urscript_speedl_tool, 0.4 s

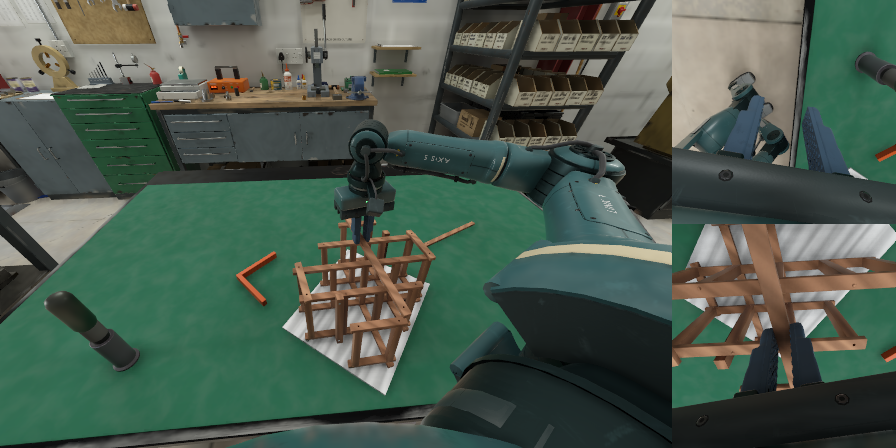R 56 356 411, 0 100 0, -95 0 -31, 13. L -449 293 55, 0 100 0, 10 0 100, 37. Base. Head -35 38. Camera 566, 0 61 79, 100 0 0

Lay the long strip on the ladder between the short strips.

speedl(in_tool([-0.004, 0.002, 0.046, 0.00, 0.00, 0.00]), a=5) # right
rq_move(255) # right
speedl(in_tool([0.000, 0.000, 0.000, 0.00, 0.00, 0.00]), a=5) # left
rq_move(170) # left
set_base([0.000, 0.000, 0.000])
set_head([0.00, 0.00])
